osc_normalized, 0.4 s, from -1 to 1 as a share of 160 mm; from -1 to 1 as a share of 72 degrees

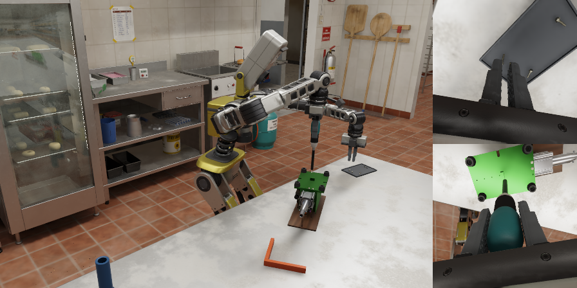R 426 -167 316, 0 0 -100, 16 -99 0, 35. L 499 267 64, 0 -1 -100, 100 3 0, 9. Base. Camera 799 -1554 798, -47 81 -35, 86 51 -1

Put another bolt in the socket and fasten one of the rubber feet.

[0.017, -0.330, -0.097, -0.002, -0.001, 0.049, 0.55, 0.000, 0.000, 0.000, 0.000, 0.000, 0.000, 0.83, 0.000, 0.000, 0.000]
